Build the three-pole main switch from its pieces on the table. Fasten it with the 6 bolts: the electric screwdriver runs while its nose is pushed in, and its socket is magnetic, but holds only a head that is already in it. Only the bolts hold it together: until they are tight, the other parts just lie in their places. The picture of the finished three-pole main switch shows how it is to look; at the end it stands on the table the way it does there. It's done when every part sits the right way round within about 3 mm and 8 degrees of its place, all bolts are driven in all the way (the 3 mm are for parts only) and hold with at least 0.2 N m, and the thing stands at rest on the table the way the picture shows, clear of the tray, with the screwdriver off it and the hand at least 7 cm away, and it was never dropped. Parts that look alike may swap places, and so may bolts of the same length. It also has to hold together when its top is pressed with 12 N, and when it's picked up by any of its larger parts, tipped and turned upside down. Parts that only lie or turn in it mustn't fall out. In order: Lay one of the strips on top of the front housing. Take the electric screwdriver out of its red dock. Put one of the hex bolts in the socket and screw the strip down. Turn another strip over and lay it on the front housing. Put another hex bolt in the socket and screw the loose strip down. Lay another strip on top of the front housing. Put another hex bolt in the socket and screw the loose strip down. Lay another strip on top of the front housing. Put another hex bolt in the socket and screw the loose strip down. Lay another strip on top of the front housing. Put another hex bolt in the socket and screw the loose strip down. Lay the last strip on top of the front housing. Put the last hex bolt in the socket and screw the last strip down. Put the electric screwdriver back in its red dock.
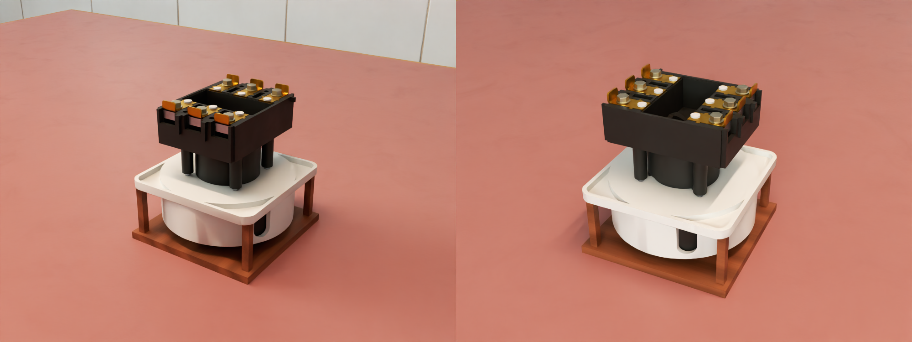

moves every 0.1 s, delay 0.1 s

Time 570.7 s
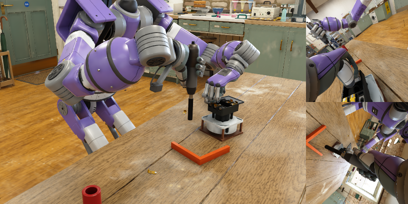C521 R540555446592536516477514596000t564597578i521536580m506531570r489530566e446562447 L552597498481597489575522562000t518459605i519446607m506455563r490457556e566574585

L500501500503500496500
L500501499503499495500
L500501499503498496500
L500501500502499498500
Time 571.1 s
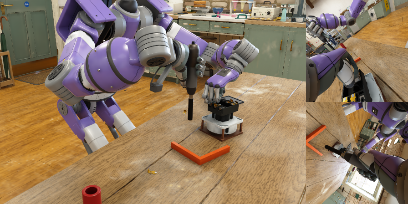C521 R540555446592536516477514596000t564597578i521536580m506531570r489530566e446562447 L552598498486599492576516563000t518459605i519446607m506455563r490457556e567573584

L499501500500501499500
L499501501499504499500
L498500502498506498500
hold
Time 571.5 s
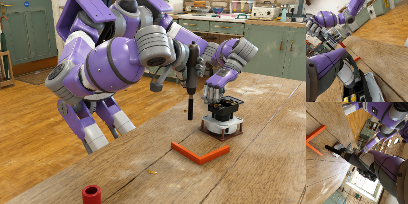C521 R540555446592536516477514596000t564597578i521536580m506531570r489530566e446562447 L552598498488599493577513562000t518459605i519446607m506455563r490457556e567572583

Lt501497499
L500500500500499500500
L500500499500497501500
L500500499500497501500
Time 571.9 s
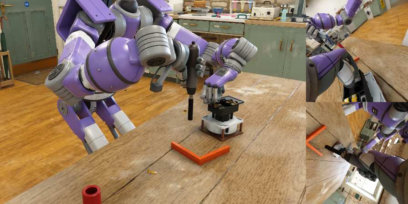C521 R540555446592536516477514596000t564597578i521536580m506531570r489530566e446562447 L552598499489599493579513560000t518459605i519446607m506455563r490457556e567572583

hold
L500500500
Lt500497499
Lt500499499i500501499
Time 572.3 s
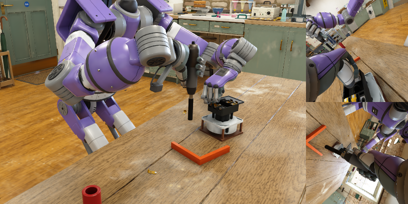C521 R540555446592536516477514596000t564597578i521536580m506531570r489530566e446562447 L552598498489599492577514562000t518459606i519447607m506455563r490457556e567573584

L500499500t500501500i500499500
hold
hold
Lt500501500i500499500
Lt500503500i499497500
